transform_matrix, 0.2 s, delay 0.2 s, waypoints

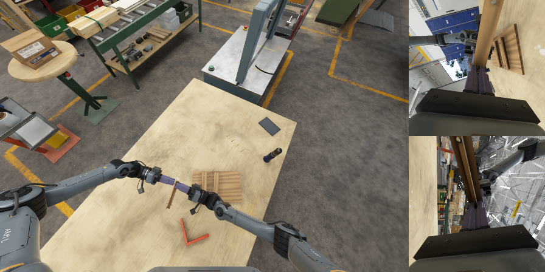R 301 141 167, 37 89 27, -46 -8 89, 5. L 318 169 182, -26 -94 -22, 46 8 -89, 6. Base. Head 0 64. Camera 222 0 929, 44 0 -90, 0 -100 0
right matrix: -0.808 -0.458 0.371 0.301 0.451 -0.076 0.889 0.141 -0.379 0.886 0.268 0.167; gripper: 0.005
left matrix: -0.850 0.459 -0.259 0.318 0.328 0.078 -0.941 0.169 -0.411 -0.885 -0.217 0.182; gripper: 0.006
base: 0.000 0.000 0.000
head: 0.002 1.118

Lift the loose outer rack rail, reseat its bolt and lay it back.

right matrix: -0.807 -0.463 0.366 0.301 0.447 -0.074 0.892 0.136 -0.386 0.883 0.267 0.166; gripper: 0.000
left matrix: -0.849 0.461 -0.260 0.320 0.332 0.083 -0.940 0.174 -0.412 -0.884 -0.223 0.181; gripper: 0.000
head: 0.004 1.118
